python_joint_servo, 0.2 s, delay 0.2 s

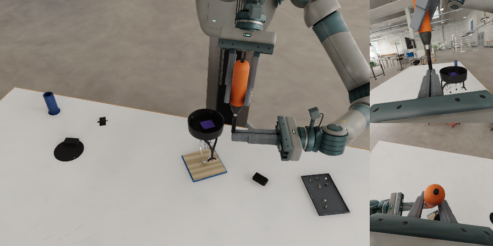R joints 112 6 -94 98 -104 86 -87, 651 89 1132, 57 1 -82, 0 -100 0, 36. L joints 36 41 -36 96 -49 49 -73, 636 99 996, 18 -98 0, -98 -18 0, 2. Torso joints 689. Base. Camera 1274 125 1626, -71 -19 -68, -26 97 -1
right.servo_j([1.954, 0.101, -1.647, 1.713, -1.815, 1.501, -1.517])
right.gripper.move(0.036)
left.servo_j([0.623, 0.710, -0.632, 1.674, -0.860, 0.858, -1.278])
left.gripper.move(0.002)
torso.move(0.689)
base.move(0.000, 0.000, 0.000)

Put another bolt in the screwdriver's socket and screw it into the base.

right.servo_j([1.953, 0.101, -1.649, 1.713, -1.815, 1.502, -1.517])
right.gripper.move(0.026)
left.servo_j([0.619, 0.703, -0.629, 1.668, -0.857, 0.859, -1.287])
left.gripper.move(0.017)
